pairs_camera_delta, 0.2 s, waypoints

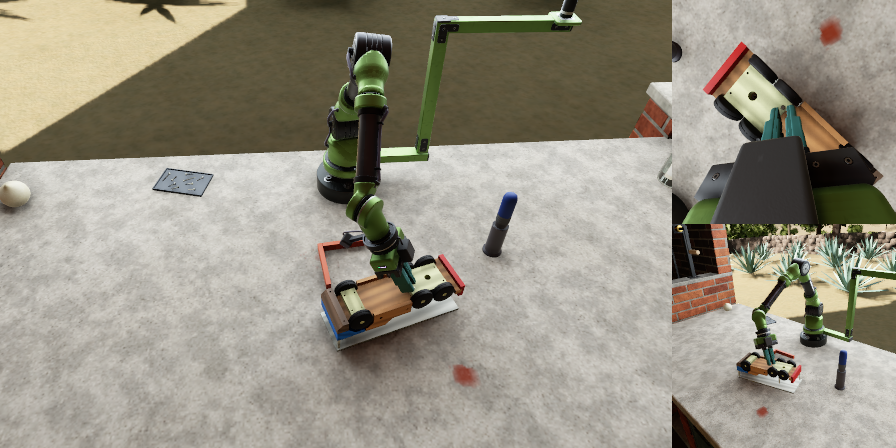R 149 125 1019, 44 70 56, -27 69 -67, 10. Camera 1685, 1 -70 -71

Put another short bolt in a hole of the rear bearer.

position x=-9 y=-11 z=-9 rotation rx=+1.5 ry=+1.4 rz=+0.7
